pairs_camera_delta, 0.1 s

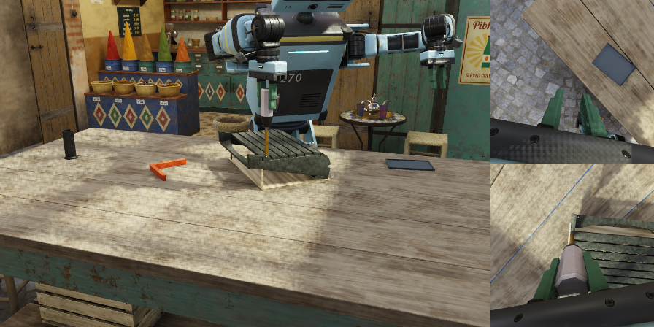R 62 -169 1262, 0 95 31, -62 -24 75, 33. L 693 -280 1587, 8 99 6, -97 9 -24, 26. Base. Camera 498, -1 -95 -32

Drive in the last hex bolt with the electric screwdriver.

R: position x=+0 y=+5 z=+2 rotation rx=+0.2 ry=+0.1 rz=-0.2 grip=-33 | L: position x=+0 y=+0 z=+0 | base forward=+0 left=+0 turn_left=+0.0
